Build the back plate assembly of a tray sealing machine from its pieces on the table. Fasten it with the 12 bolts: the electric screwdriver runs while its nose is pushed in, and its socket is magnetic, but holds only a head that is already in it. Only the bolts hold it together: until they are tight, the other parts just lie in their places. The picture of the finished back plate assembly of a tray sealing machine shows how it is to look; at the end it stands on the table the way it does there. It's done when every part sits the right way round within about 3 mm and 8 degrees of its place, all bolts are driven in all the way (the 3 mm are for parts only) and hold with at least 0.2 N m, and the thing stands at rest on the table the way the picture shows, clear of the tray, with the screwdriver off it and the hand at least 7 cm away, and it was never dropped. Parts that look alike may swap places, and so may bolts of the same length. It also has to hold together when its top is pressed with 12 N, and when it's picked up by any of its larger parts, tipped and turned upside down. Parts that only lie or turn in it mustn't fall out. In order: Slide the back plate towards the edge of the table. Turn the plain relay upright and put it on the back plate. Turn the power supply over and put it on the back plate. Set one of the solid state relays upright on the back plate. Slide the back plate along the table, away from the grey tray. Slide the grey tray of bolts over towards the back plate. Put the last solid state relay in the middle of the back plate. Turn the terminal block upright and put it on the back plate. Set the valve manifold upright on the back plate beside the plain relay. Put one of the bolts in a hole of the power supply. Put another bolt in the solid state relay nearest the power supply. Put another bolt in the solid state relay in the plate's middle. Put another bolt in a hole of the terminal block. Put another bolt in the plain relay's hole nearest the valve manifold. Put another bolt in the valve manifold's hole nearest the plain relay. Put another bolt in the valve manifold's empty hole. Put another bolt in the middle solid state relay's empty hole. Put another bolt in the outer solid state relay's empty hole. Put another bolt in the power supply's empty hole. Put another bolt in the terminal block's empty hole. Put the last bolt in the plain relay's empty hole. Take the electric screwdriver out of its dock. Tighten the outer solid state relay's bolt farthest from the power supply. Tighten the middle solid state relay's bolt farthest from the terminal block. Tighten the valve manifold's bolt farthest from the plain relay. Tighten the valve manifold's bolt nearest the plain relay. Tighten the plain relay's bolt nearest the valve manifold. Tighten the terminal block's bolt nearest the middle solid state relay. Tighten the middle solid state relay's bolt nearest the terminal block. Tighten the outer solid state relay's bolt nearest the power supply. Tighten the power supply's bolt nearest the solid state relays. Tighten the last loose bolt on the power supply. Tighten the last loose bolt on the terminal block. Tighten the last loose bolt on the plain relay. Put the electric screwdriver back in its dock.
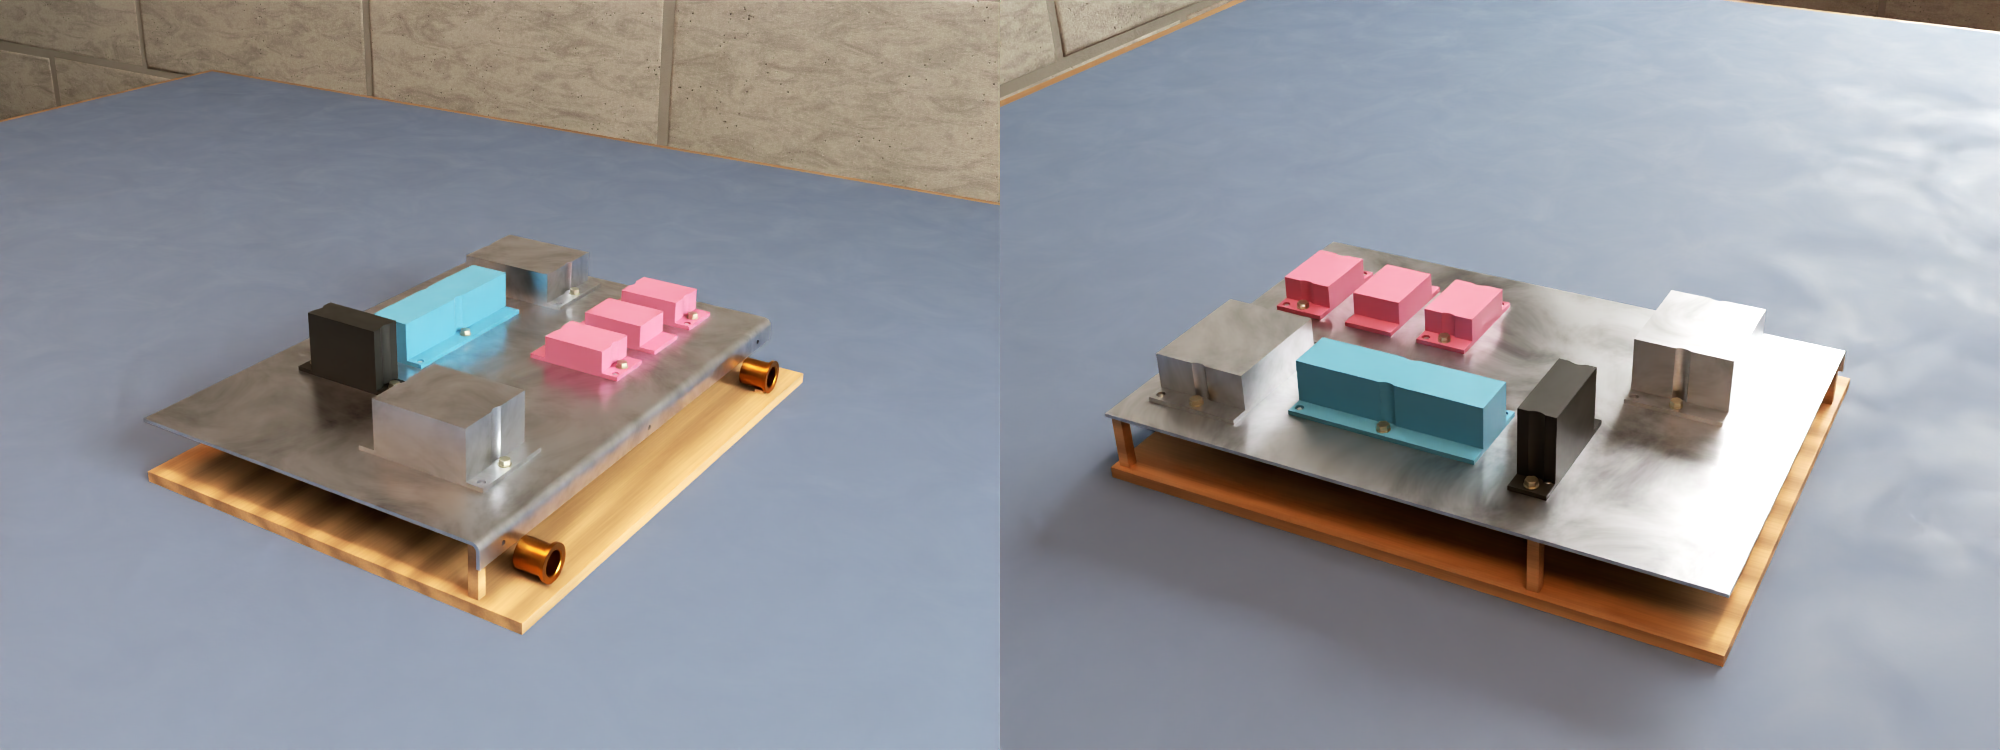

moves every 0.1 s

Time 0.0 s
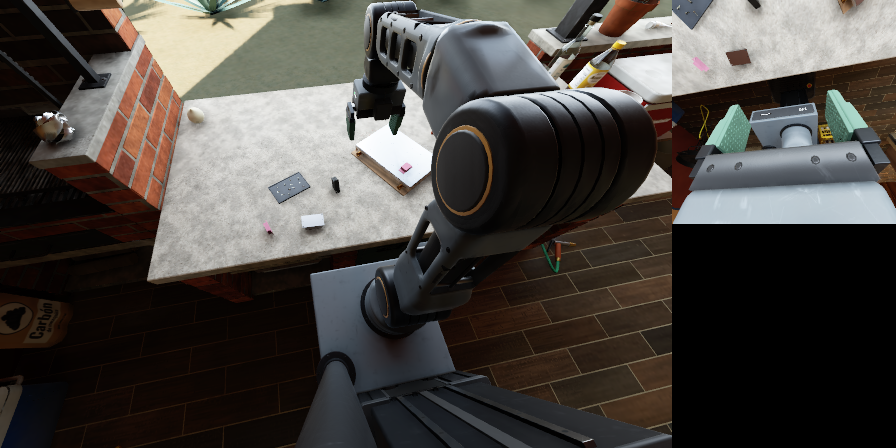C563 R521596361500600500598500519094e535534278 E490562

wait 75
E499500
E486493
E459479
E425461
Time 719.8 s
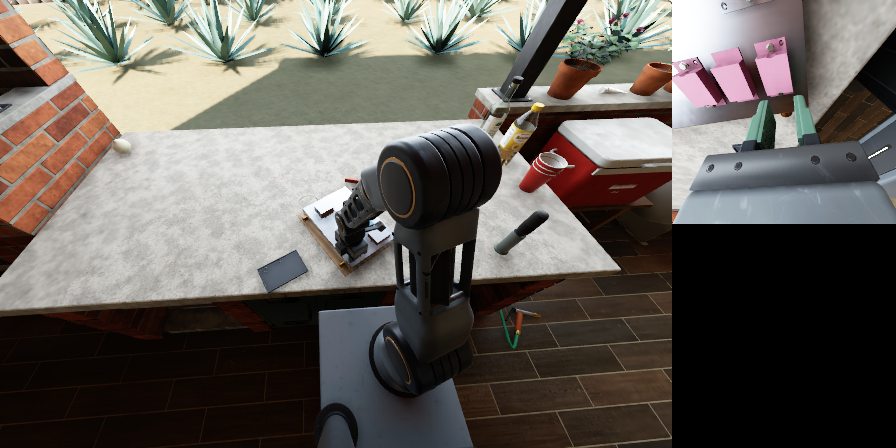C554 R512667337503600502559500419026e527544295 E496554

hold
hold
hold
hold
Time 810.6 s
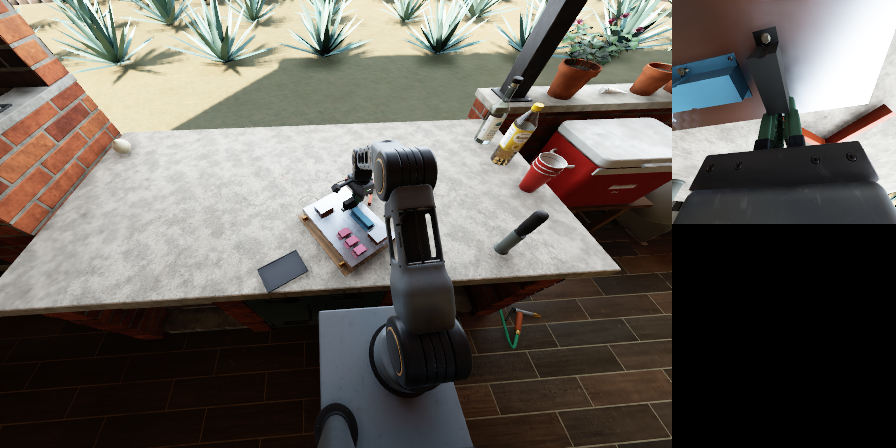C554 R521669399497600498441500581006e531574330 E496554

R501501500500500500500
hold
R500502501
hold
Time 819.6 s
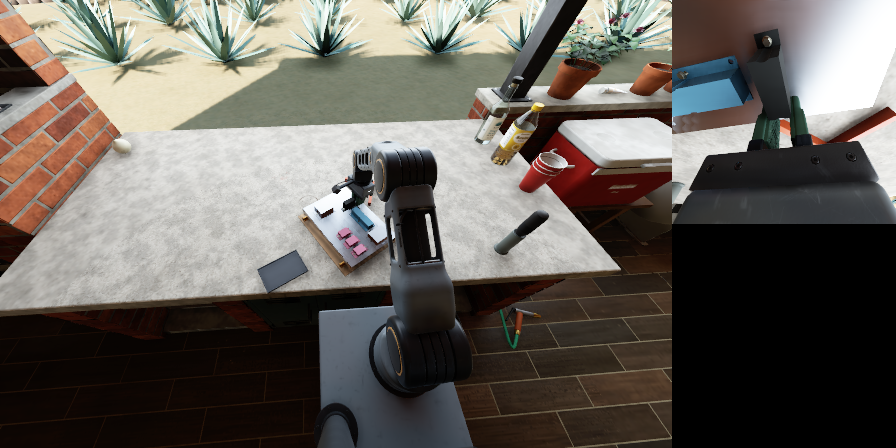C554 R521671399497600497441500581012e532574330 E496554

R501499500
R501496500500500500515
R501493501
R501493501
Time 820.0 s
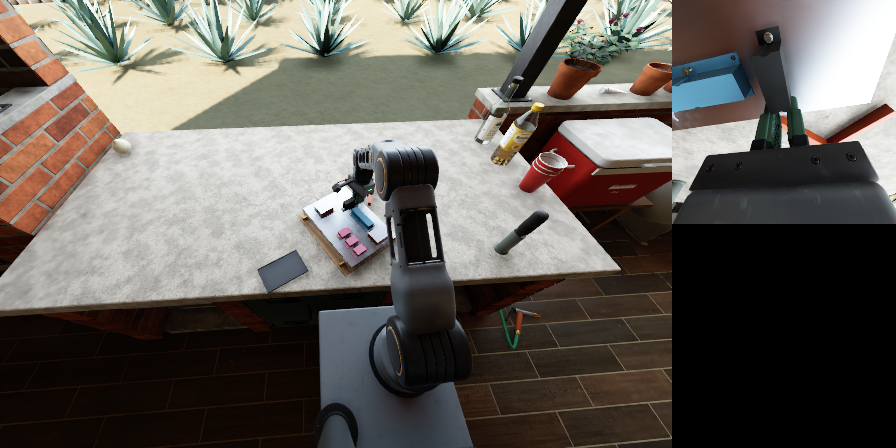C554 R521669399497600498441500581011e532573329 E496554

R501494500
R500496500
hold
hold
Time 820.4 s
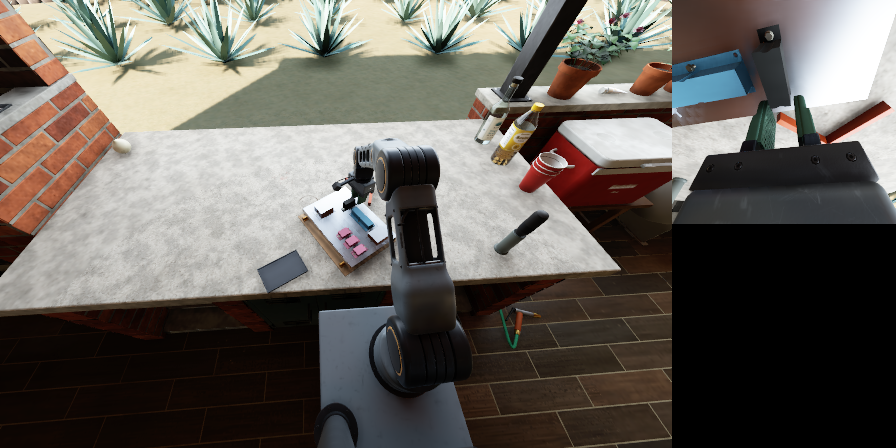C554 R522668399497600497441500581026e532572329 E496554

hold
hold
hold
hold
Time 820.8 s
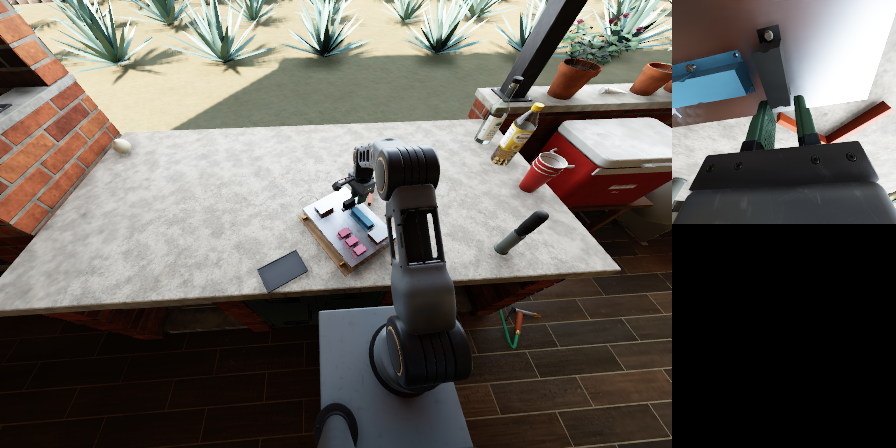C554 R522668399497600497441500581026e532572329 E496554

hold
hold
hold
hold
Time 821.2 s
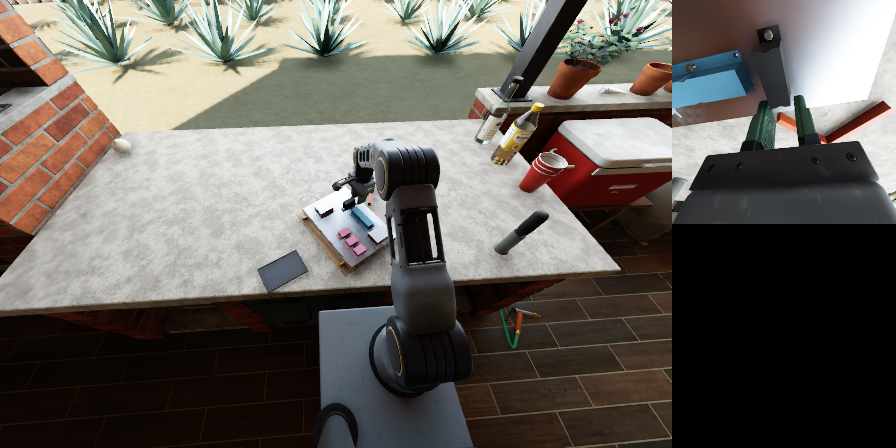C554 R522668399497600497441500581026e532572329 E496554

hold
hold
hold
hold
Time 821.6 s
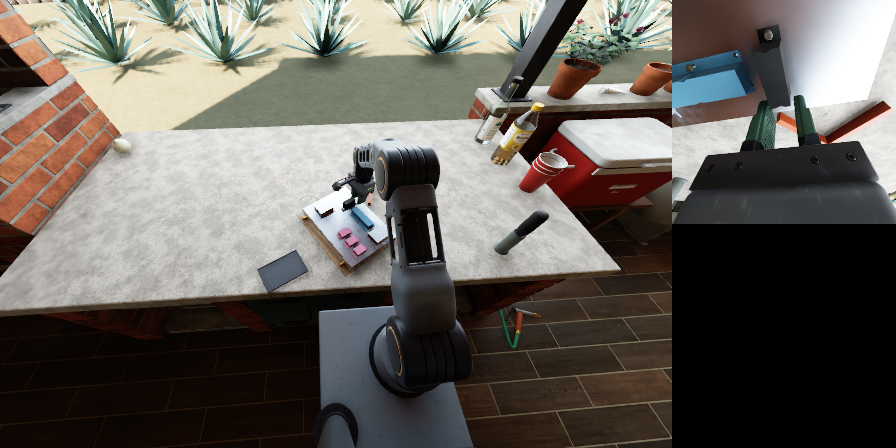C554 R522668399497600497441500581026e532572329 E496554

hold
hold
hold
hold
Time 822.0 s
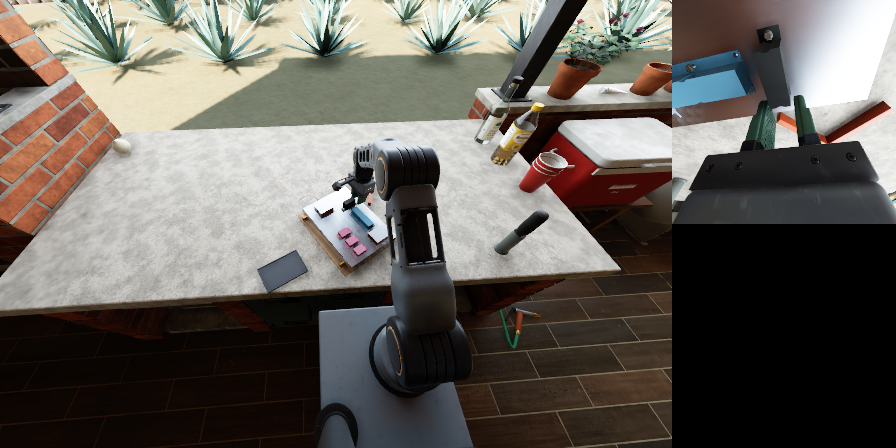C554 R522668399497600497441500581026e532572329 E496554

hold
hold
hold
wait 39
R500498500
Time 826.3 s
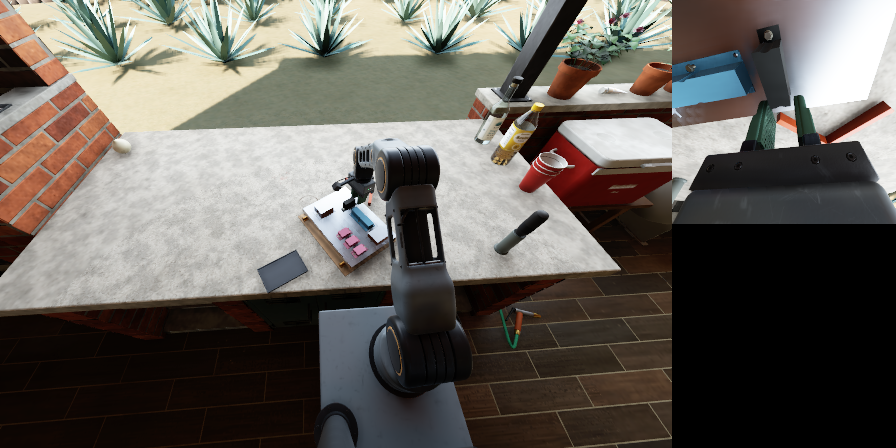C554 R522667399497600497441500581026e532572329 E496554

R500492500e500491500
R500483500e500482500
R500477500e500476500
R500477500e500476500
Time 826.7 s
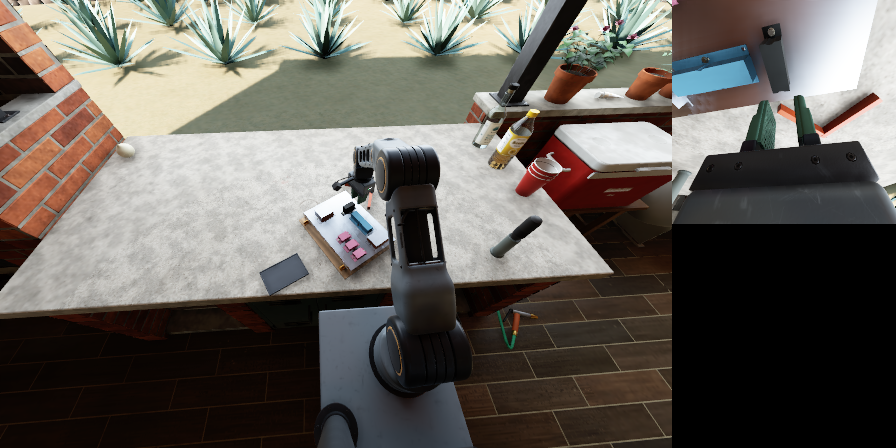C554 R522667399497600498441500581026e532572329 E496554

R500479500e500478500
R500485500
hold
hold
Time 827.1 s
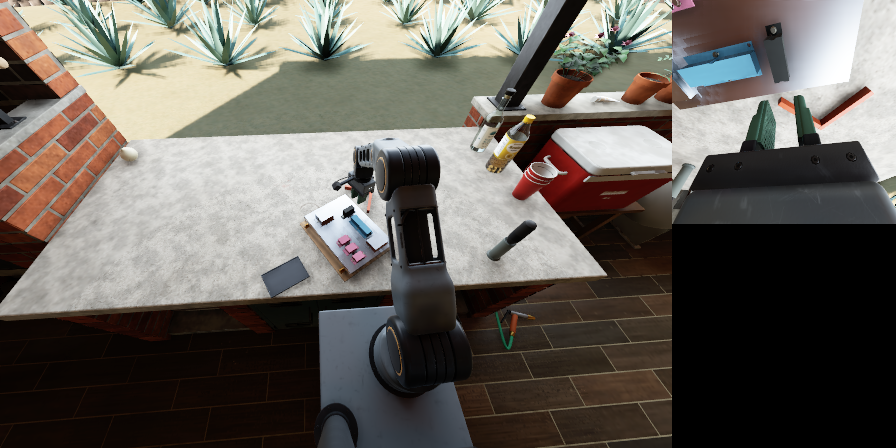C554 R521667399497600497441500581026e532572329 E496554

hold
hold
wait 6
R501497500
R501494500
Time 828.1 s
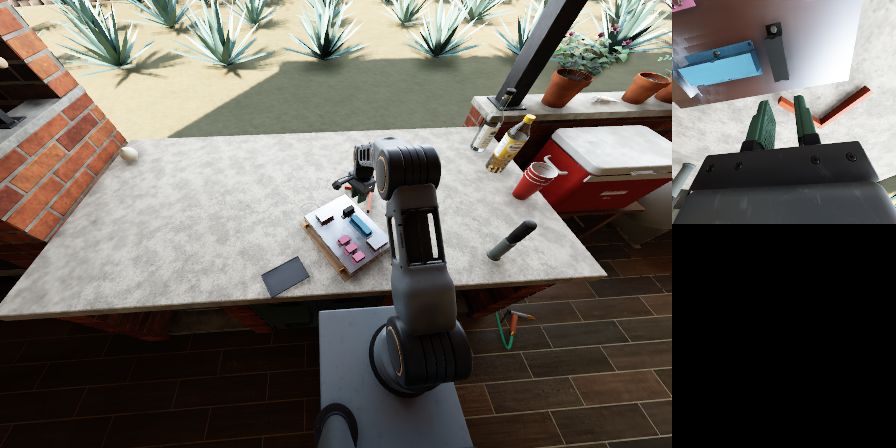C554 R522666399497600498441500581026e532572329 E496554

R501488500
R502484499500501500500
R508481497501504500500
R515480494501508499540
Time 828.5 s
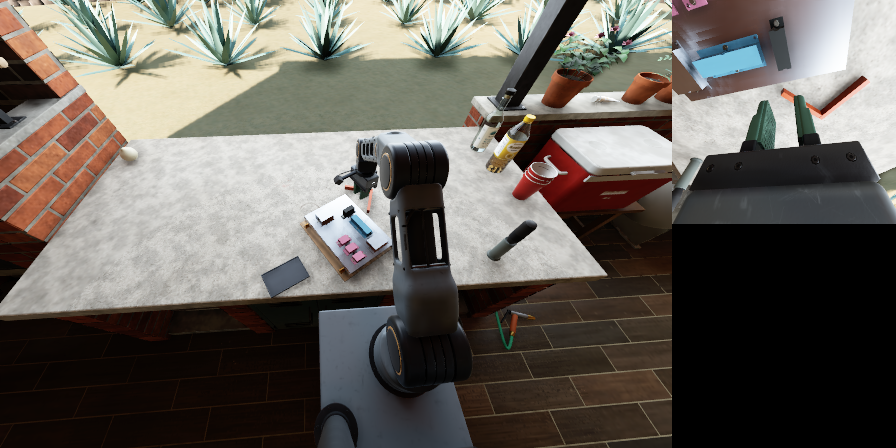C554 R524659398497600499445499583026e533568326 E496554

R525482491500514499540
R532486488500518499540
R538488486500521498540
R540489485500522498540
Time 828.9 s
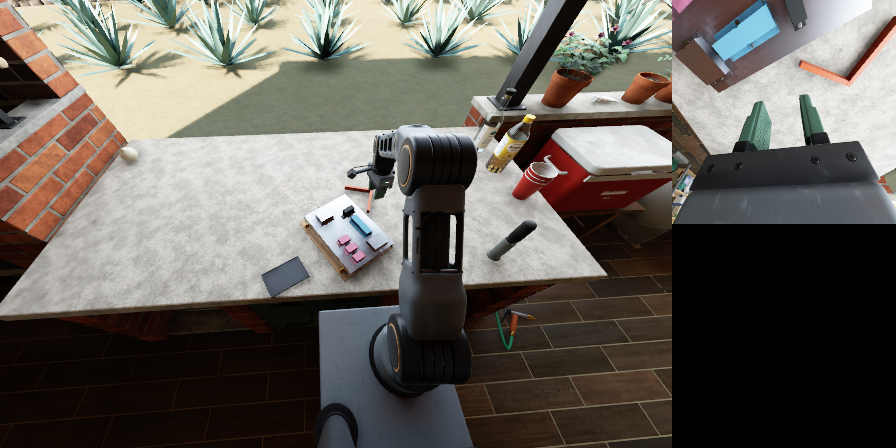C554 R539652393499600500470500596042e539561320 E496554

R541489484500522498532
R542488484500522498500
R541488484500523498500
R541489484500523498500
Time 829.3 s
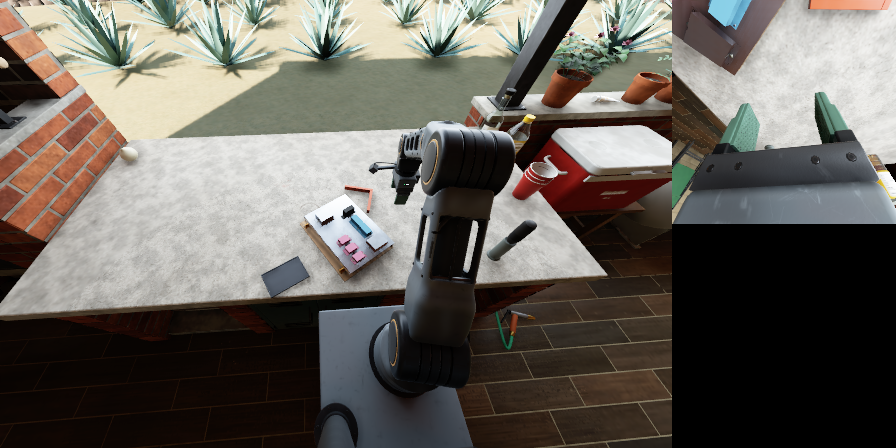C554 R557647386501600500505500600070e546555314 E496554

R541489484500522497500
R541488485499522497500
R540488484499522498500
R541489484499522498500
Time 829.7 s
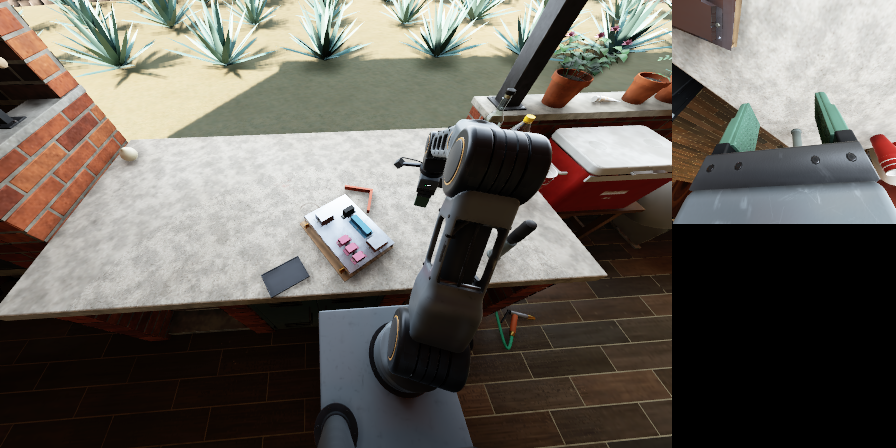C554 R575642379504600499537500593070e552552309 E496554

R541490484499522498500
R541491484499523498500
R541492484498523498500
R542494483498522499500
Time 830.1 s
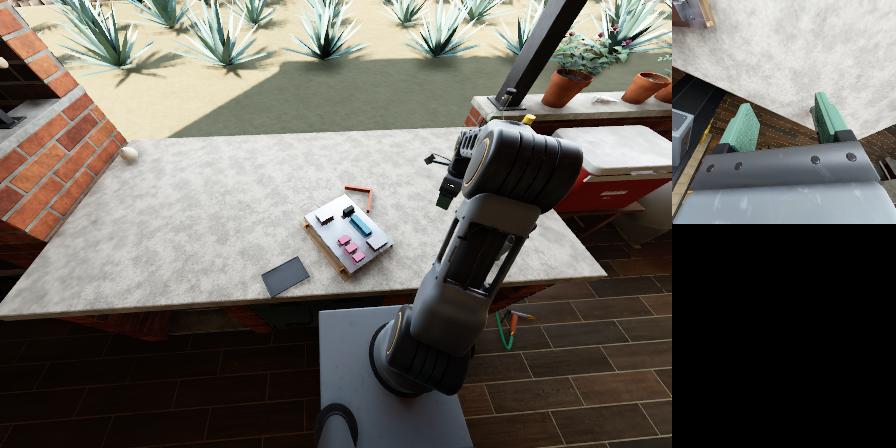C554 R593639372506600495567500575070e558551306 E496554

R542496483498522499500
R542496483498523498500
R542497484498523498500
R542497484498523499500
